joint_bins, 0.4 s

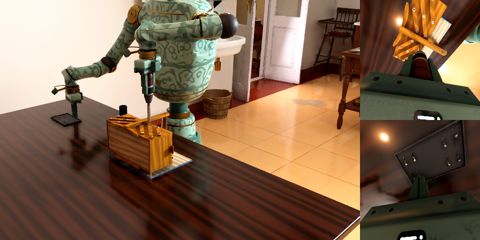R joints 24 27 -23 89 74 -119 -107, 448 -287 32, -1 2 -100, -23 -97 -2, 2. L joints 114 58 -110 104 -113 101 -62, 464 314 303, 0 0 -100, -97 -26 0, 35. Torso joints 371. Base. Camera 1432 1478 757, -65 -67 -36, -72 70 1

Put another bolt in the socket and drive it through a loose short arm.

126 118 141 130 139 119 180 0 127 128 128 128 128 127 129 59 128 128 128 128
